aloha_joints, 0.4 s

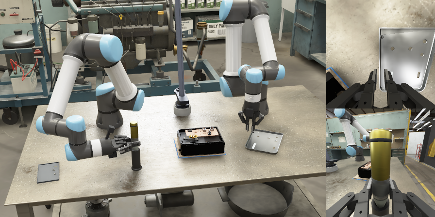R joints -29 34 101 45 38 1, 535 -312 139, -17 99 -1, 99 17 0, 33. L joints 1 -9 142 133 90 -30, 377 279 76, 0 0 -100, 51 86 0, 16. Camera 2127 -376 1045, -90 11 -43, 14 99 -3
[0.020, -0.158, 2.478, 2.321, 1.568, -0.515, 0.19, -0.498, 0.587, 1.765, 0.792, 0.672, 0.016, 0.39]

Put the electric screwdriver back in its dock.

[0.021, -0.158, 2.478, 2.321, 1.568, -0.515, 0.19, -0.498, 0.591, 1.767, 0.798, 0.672, 0.016, 0.27]
